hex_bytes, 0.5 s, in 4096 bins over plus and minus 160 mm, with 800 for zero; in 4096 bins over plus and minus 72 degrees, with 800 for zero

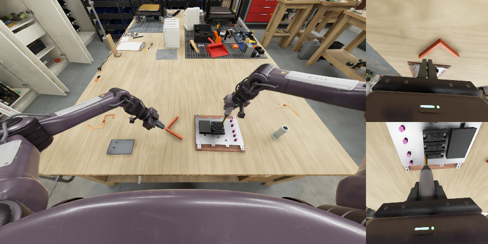R 263 525 465, 0 93 37, -100 0 0, 36. L -120 601 386, 56 83 0, -1 0 100, 3. Base. Head 0 55. Camera 706, 0 82 57, 100 0 0

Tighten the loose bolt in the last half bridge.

8157F180B800800800FFF801806804800800800FFF800800800800800
